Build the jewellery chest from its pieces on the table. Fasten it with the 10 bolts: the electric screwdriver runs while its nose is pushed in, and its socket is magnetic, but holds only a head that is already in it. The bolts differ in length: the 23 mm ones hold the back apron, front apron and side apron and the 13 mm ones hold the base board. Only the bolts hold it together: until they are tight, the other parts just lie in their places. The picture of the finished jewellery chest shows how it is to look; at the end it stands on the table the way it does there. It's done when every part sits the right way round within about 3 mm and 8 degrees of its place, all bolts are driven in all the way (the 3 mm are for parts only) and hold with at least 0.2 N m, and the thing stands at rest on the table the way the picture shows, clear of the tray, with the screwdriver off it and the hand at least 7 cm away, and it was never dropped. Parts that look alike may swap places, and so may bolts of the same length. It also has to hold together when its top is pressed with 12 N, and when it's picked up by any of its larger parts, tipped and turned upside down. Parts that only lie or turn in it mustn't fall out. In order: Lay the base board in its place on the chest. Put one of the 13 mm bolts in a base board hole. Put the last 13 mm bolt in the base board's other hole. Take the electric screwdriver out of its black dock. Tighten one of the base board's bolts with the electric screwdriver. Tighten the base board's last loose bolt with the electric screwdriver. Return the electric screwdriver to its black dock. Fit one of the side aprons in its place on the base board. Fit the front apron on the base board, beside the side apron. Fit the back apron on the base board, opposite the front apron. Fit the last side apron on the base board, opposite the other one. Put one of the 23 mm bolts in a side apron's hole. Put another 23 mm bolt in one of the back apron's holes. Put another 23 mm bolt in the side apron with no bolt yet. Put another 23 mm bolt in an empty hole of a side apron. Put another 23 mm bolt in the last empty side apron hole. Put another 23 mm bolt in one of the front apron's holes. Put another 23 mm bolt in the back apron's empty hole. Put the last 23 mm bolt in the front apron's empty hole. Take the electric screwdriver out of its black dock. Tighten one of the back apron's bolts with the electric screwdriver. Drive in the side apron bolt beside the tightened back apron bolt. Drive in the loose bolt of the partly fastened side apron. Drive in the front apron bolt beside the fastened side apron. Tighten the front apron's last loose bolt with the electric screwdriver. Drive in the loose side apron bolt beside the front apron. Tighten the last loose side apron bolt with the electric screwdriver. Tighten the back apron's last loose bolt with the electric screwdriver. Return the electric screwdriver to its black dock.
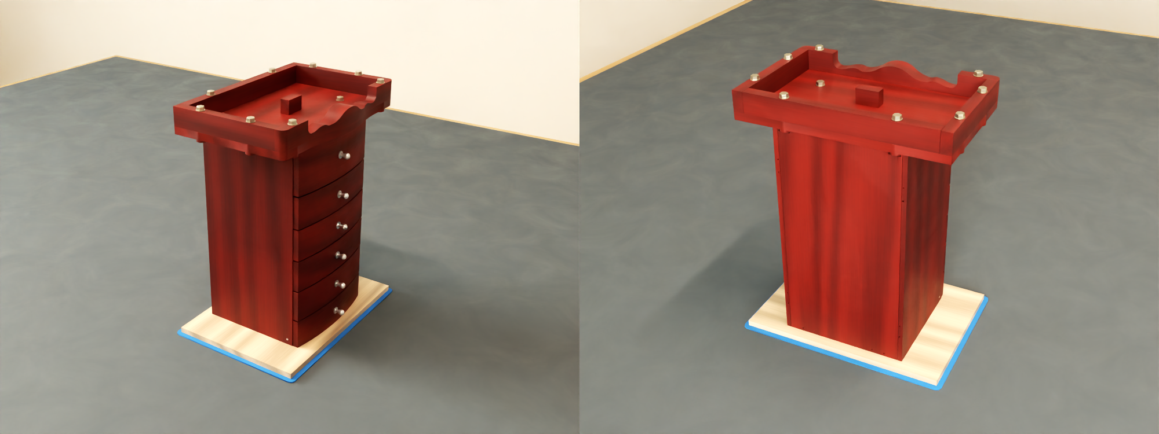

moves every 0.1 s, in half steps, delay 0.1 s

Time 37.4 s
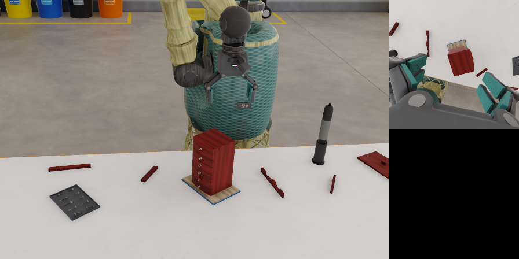C529 R530633535500600500401500487112e472537634

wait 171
Re500488496
hold
R502502500e502480492
Re502478490
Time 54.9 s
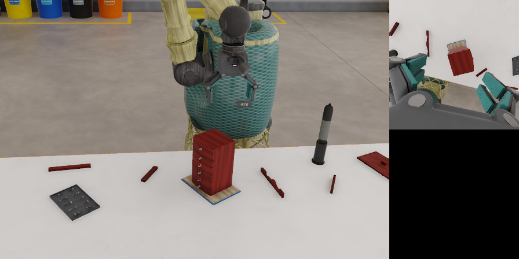C529 R530633535500600500401500487112e472536633

Re502472490
Re502474490
Re502472490
Re504470488
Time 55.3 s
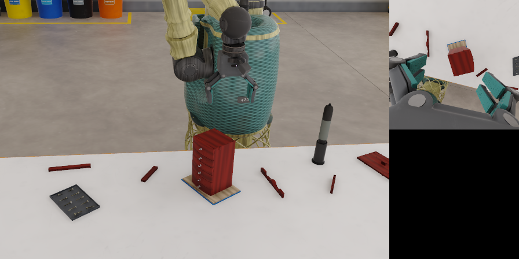C529 R530633535500600500401500487112e473530631

R500500500e504468486
Re504466484
Re506464484
Re506462482
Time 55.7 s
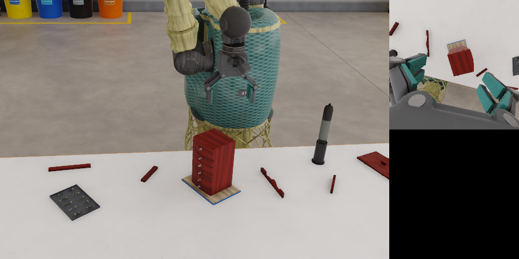C529 R530633535500600500401500487112e474524628

Re506462480
Re506462480
Re508460478
Re508460478
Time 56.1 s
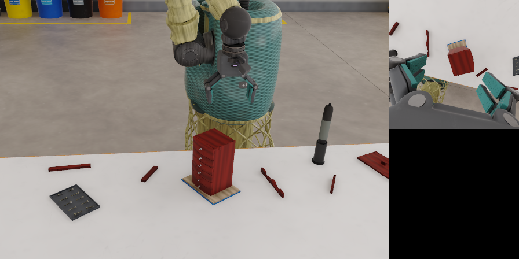C529 R530633535500600500401500487112e475515624

Re510460476
Re510460476
Re510462476
Re510462476
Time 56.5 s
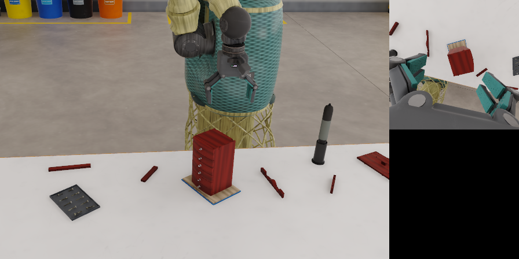C529 R530633535500600500401500487112e477507619

Re512464476
Re512466476
Re510468476
Re510470478
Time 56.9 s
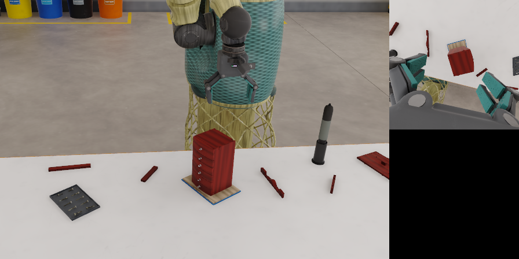C529 R530633535500600500401500487112e480499614

Re510472480
Re510474480
Re510476482
Re508478484
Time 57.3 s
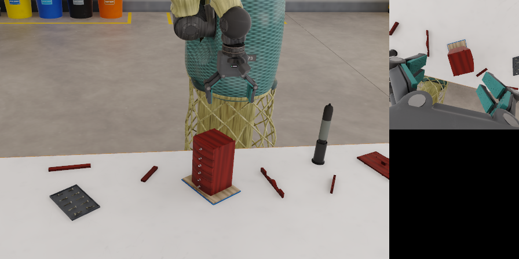C529 R530633535500600500401500487112e482493609

Re508482486
R502496500e506484488
hold
Re504488492
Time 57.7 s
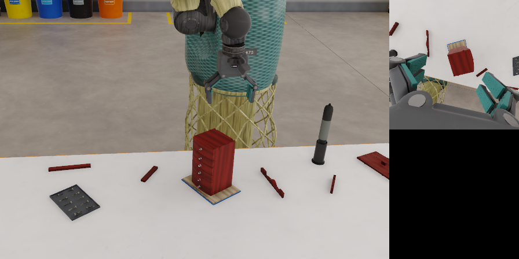C529 R530633535500600500401500487112e484489605

hold
R500498500
hold
hold
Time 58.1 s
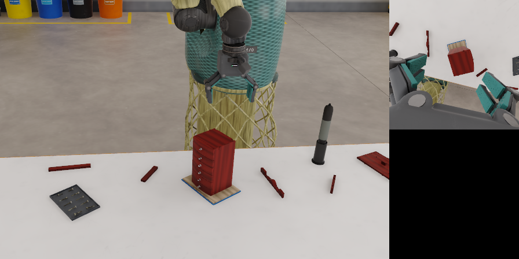C529 R530633535500600500401500487112e485488604

hold
hold
hold
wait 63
R506500500 B493500508
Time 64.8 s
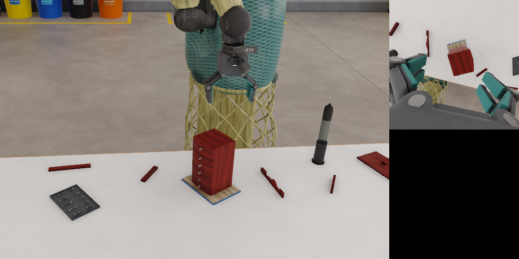C529 R530633535500600500401500487112e484488605

R524500498500496500500 B480500522
R546498503500492500500 B472499532
R548494506498492500500 B473499531
R522498499 B484500518
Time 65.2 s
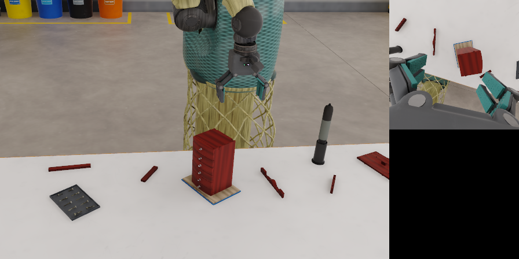C529 R542633541500600501402500479112e491488607

R476504494500504500500
R451506491502508500500
R458500498500506498500
R481494506500504500500
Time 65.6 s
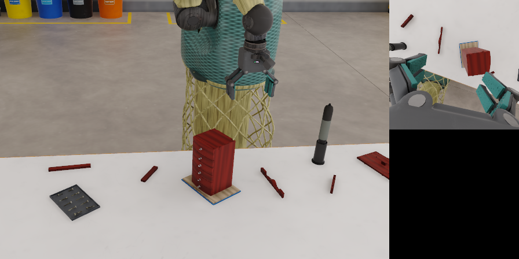C529 R545633545500600500403500477112e493488609

R495496506
R500502498
R498504496500500500500
hold
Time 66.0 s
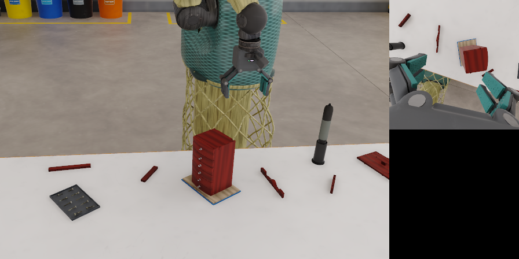C529 R542633545500600500402500479112e491488610

R500498504
R502500500
hold
R500500500
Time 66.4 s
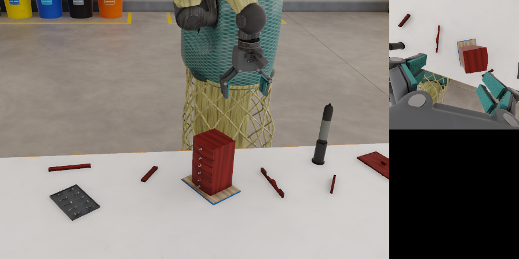C529 R542633545500600500402500479112e491488610

hold
hold
hold
hold
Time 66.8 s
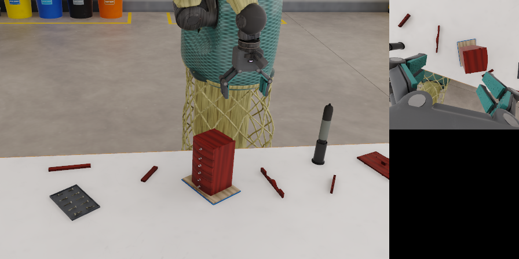C529 R542633545500600500402500479112e491488610

hold
hold
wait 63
R510504503
R524510504500500500460
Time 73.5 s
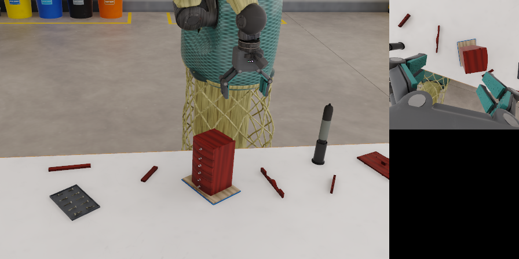C529 R542633545500600500402500479112e491488610

R543516508500500500460
R557520511500500500460
R573524517500498500460
R585528520500496500460
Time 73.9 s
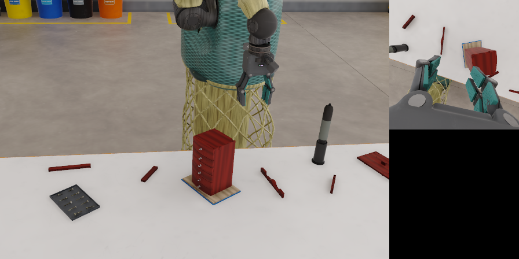C529 R552637547500600500402500479065e499489608

R590534521500496500472
R595536519500494500500e572522479
R596538521500494498500
R594536521500494498500
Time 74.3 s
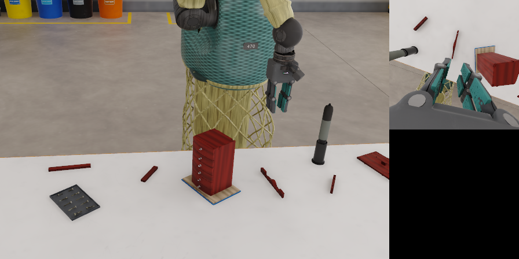C529 R572644551499600500403499475026e515493604

R596536523500494498500
R598534523498494498500
R596536521498494498500
R594536521500494500500
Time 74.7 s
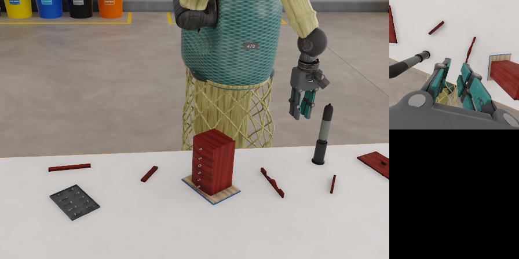C529 R593652556499600500404499471026e533498602

R592536521500494500500e569538492
R592536521500494498500
R594534521500494498500e554544481
R595534519e545548472
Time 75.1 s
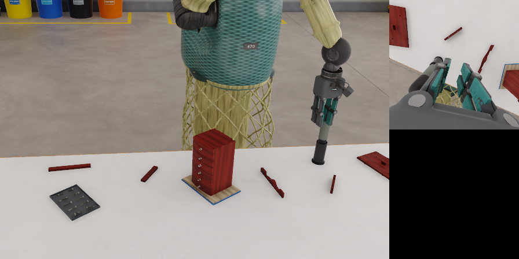C529 R613660561499600500406499466026e549507601

R595536519498496498500e534556463
R592538521498494498500e526564454
R592538523500494498500e523572446
R592540521500494498500e523580444
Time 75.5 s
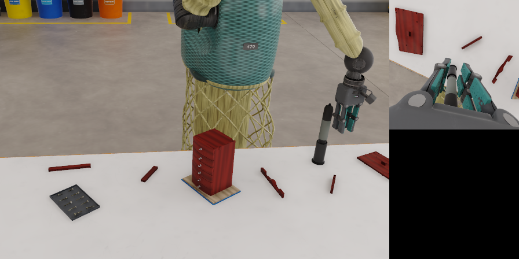C529 R634668565499600500407499463026e557519593

R592542521500494498500e525588446
R592544521500494500500e527596448
R591546518498494500500e527604450
R587550518498494498500e526612454
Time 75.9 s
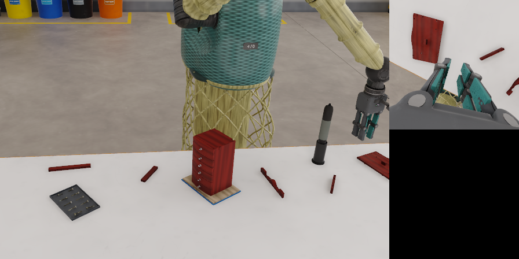C529 R654677570499600500409499459026e563538581

R585556518500494498500e528622458
R581562518500494498500e529630467
R571564515498496498500e526626476
R559566514e524620484
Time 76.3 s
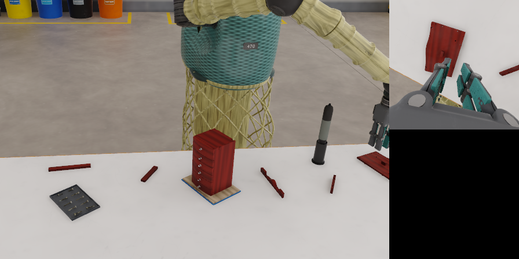C529 R672689573499600501411499455026e569564573

R543558510498498498500e517600490
R527550509e509582491
R514536503
R504528500e502530498
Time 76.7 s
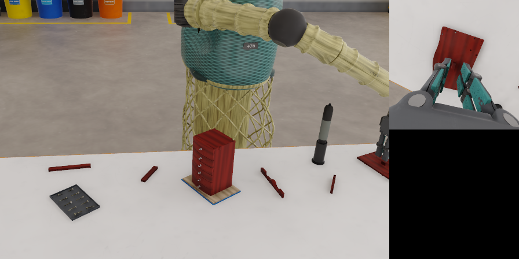C529 R680701575499600500411500454026e573587570

R500518502
hold
hold
hold
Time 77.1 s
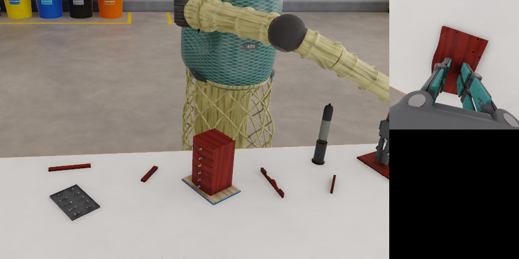C529 R681704575500600500411500454026e574591570

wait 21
R500500500
R500504498
R502508498
R502510498
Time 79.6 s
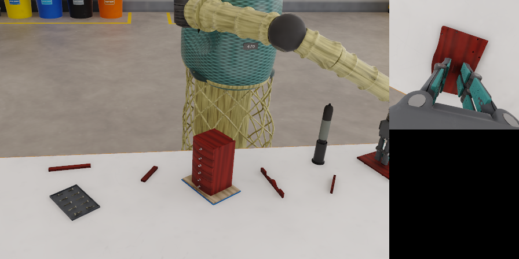C529 R681704575500600500411500454026e574591570

R502510500
R500510500
R498510500
R498506500
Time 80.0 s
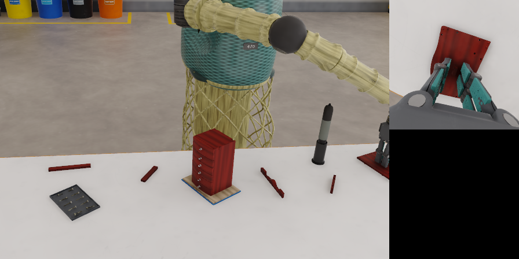C529 R681707575500600500411500454026e575593571

R500502500
hold
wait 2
R500500502500500500474
hold
